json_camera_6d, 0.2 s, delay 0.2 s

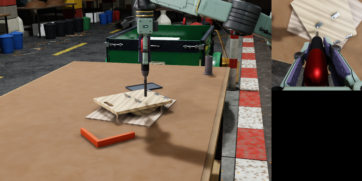R 34 -118 1376, 2 96 27, -4 -27 96, 29. Base. Camera 483, -2 -96 -28
{"arm": {"position": [0.034, -0.118, 1.376], "rotation": [-0.999, 0.026, -0.030, -0.036, -0.266, 0.963], "gripper": 0.029}, "base": [0.000, 0.000, 0.000]}

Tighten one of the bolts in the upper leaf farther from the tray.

{"arm": {"position": [0.034, -0.119, 1.376], "rotation": [-0.999, 0.025, -0.031, -0.036, -0.266, 0.963], "gripper": 0.015}, "base": [0.000, 0.000, 0.000]}
